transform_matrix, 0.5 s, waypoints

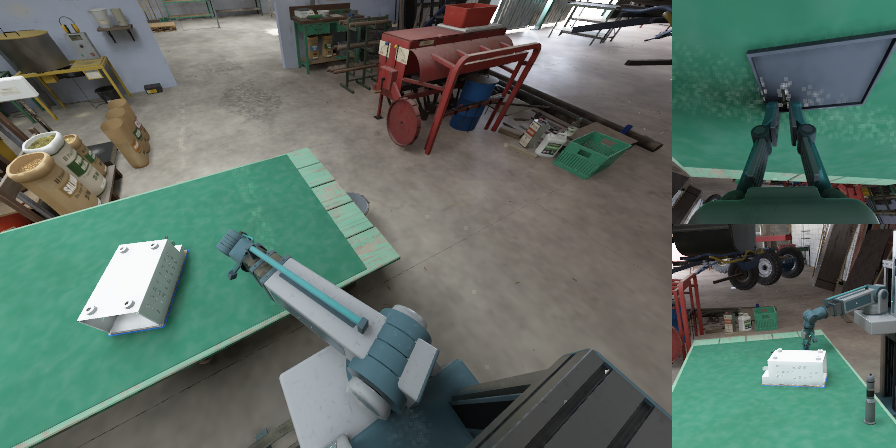R 551 157 25, 11 -29 -95, 94 34 0, 11. Base. Head -28 50. Camera 23 133 806, 57 -31 -76, -47 -88 0
matrix: -0.322 0.941 0.107 0.551 0.894 0.339 -0.293 0.157 -0.312 0.001 -0.950 0.025; gripper: 0.011
base: 0.000 0.000 0.000
head: -0.493 0.865

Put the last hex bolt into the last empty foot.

matrix: -0.322 0.941 0.107 0.551 0.894 0.339 -0.293 0.157 -0.312 0.001 -0.950 0.023
base: 0.000 0.001 0.000
